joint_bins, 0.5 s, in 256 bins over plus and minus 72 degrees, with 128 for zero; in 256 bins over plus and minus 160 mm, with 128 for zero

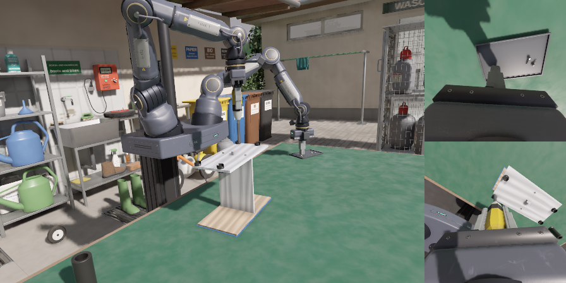R joints 8 28 44 105 -38 72 12, 401 -92 335, -1 0 -100, 65 -76 0, 33. L joints 43 54 7 88 139 -33 135, 429 459 25, 0 -1 -100, 64 77 -1, 0. Torso joints 596. Base. Camera 929 -908 436, -61 76 -23, 79 61 -7

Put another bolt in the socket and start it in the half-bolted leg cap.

128 128 128 128 128 128 128 0 128 125 130 131 129 129 128 23 128 128 128 128
